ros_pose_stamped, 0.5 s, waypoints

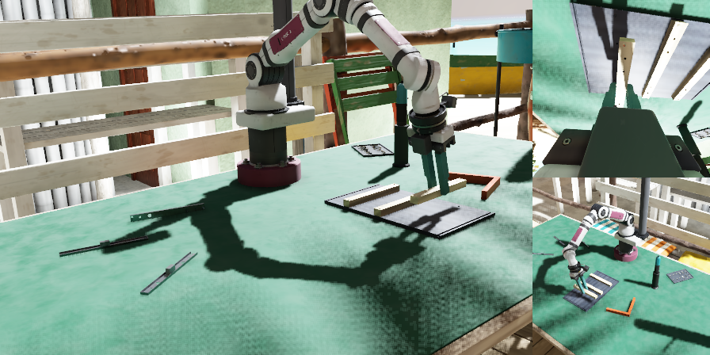R 491 64 63, -5 31 -95, -100 -4 4, 17. Camera 1165 -851 396, -78 56 -26, 60 80 -5
pose: {position: {x: 0.4909, y: 0.0638, z: 0.0633}, orientation: {x: -0.711, y: 0.685, z: 0.126, w: 0.097}}
gripper: {position: 0.0173}

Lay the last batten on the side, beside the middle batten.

pose: {position: {x: 0.5065, y: 0.0444, z: 0.0329}, orientation: {x: -0.705, y: 0.691, z: 0.114, w: 0.109}}
gripper: {position: 0.0004}
